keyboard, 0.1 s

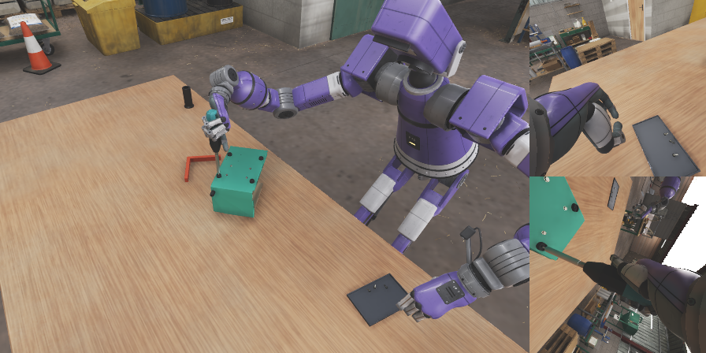R -186 556 816, -69 35 -63, 70 9 -71, 0, tips 64 96 79, 21 34 80, 5 31 73, -11 24 54. L 318 710 405, -15 94 31, 89 0 45, 1, tips 17 -35 107, 18 -59 108, 7 -43 74, -10 -40 66. Base. Camera 845, 0 65 76, 100 0 0

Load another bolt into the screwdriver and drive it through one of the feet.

R> f1 s1
